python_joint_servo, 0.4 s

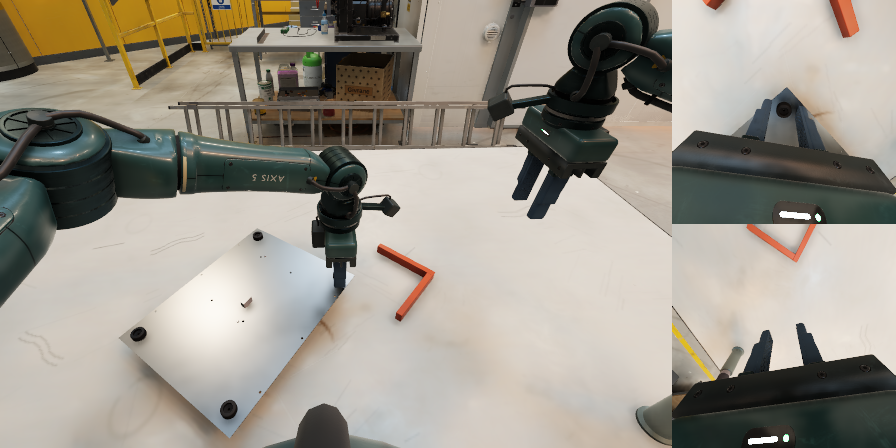R joints 98 56 -83 96 -84 103 -50, 471 -298 232, 0 0 -100, 100 1 0, 34. L joints 95 4 -111 74 -79 72 -23, 490 -22 64, 0 0 -100, -100 0 0, 35. Torso joints 325. Base. Camera 114 -3 502, 76 -3 -65, -3 -100 0
right.servo_j([1.711, 0.975, -1.446, 1.674, -1.463, 1.803, -0.864])
right.gripper.move(0.034)
left.servo_j([1.662, 0.078, -1.932, 1.292, -1.377, 1.260, -0.398])
left.gripper.move(0.035)
torso.move(0.325)
base.move(0.000, 0.000, 0.000)

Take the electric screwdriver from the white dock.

left.servo_j([1.716, 0.092, -1.895, 1.311, -1.342, 1.314, -0.399])
